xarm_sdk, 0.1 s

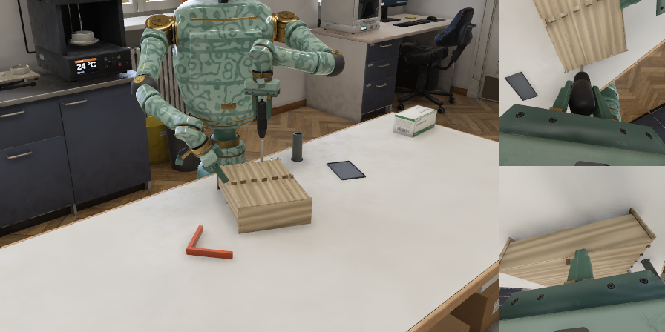R 568 -75 100, -4 51 -86, -100 -9 -1, 0. L 431 77 262, 0 0 -100, -46 -89 0, 35. Base. Camera 2092 -255 834, -90 16 -41, 17 99 0
right.set_servo_cartesian([568.1, -74.7, 100.3, -179.5, 30.5, -84.6])
right.set_gripper_position(0)
left.set_servo_cartesian([431.3, 76.5, 261.8, -179.9, 0.0, -27.3])
left.set_gripper_position(273)
base.move(0.0, 0.0, 0.0)

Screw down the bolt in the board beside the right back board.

right.set_servo_cartesian([567.3, -74.2, 96.3, -179.8, 30.2, -84.6])
right.set_gripper_position(4)
left.set_servo_cartesian([431.6, 76.6, 257.4, -180.1, 0.0, -27.3])
left.set_gripper_position(2)
